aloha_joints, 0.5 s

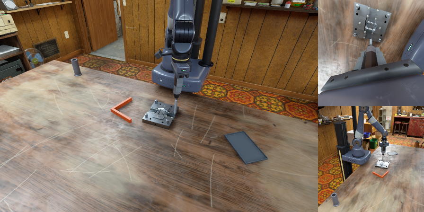R joints -22 19 115 0 47 80, 348 116 923, 0 -1 -100, -84 -54 1, 29. Torso joints 490. Base. Camera 984 309 1318, -73 -32 -60, -41 91 2
[-0.387, 0.325, 2.005, -0.007, 0.814, 1.394, 0.26, 0.490, 0.000, 0.000, 0.000]

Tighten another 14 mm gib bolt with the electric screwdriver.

[-0.382, 0.347, 2.012, -0.001, 0.782, 1.386, 0.00, 0.490, 0.000, 0.000, 0.000]
